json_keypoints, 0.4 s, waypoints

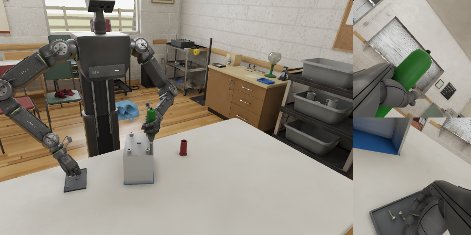R 346 -256 22, -7 23 -97, 96 29 0, 3, tips 14 28 90, 15 52 92, 5 36 62, -8 34 56, -18 33 50. L 572 -7 332, 34 -94 10, -91 -35 -22, 0, tips 13 -45 102, 17 -65 105, 3 -39 104, -10 -50 102, -24 -51 91. Base. Camera 1340 -369 791, -74 51 -44, 54 84 5
{"right": {"points": [354.5, -284.3, 138.1, 335.0, -259.6, 21.7, 357.4, -252.8, 21.8], "thumb": [14.4, 27.9, 90.0], "index": [15.0, 51.5, 91.8], "middle": [4.8, 36.1, 61.7], "ring": [-8.3, 33.9, 55.6], "little": [-17.9, 32.8, 49.9]}, "left": {"points": [530.8, 105.5, 320.6, 562.6, -10.2, 330.1, 580.7, -3.1, 334.6], "thumb": [13.5, -44.9, 101.9], "index": [17.2, -64.9, 104.8], "middle": [3.2, -38.6, 104.3], "ring": [-10.3, -49.7, 102.4], "little": [-23.6, -51.2, 91.4]}, "base": [0.0, 0.0, 0.000]}

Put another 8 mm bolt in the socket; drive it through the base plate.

{"right": {"points": [354.7, -284.2, 138.0, 335.3, -259.5, 21.6, 357.4, -252.8, 21.7], "thumb": [14.3, 27.9, 90.0], "index": [14.9, 50.7, 91.8], "middle": [4.7, 36.2, 61.9], "ring": [-8.3, 33.9, 55.7], "little": [-17.4, 32.7, 49.5]}, "left": {"points": [531.3, 105.4, 315.0, 563.0, -10.4, 324.0, 581.1, -3.4, 328.5], "thumb": [13.4, -70.0, 87.8], "index": [17.4, -57.3, 104.6], "middle": [5.2, -25.9, 97.6], "ring": [-10.3, -49.6, 102.4], "little": [-23.1, -50.3, 91.0]}, "base": [0.0, -0.1, 0.000]}
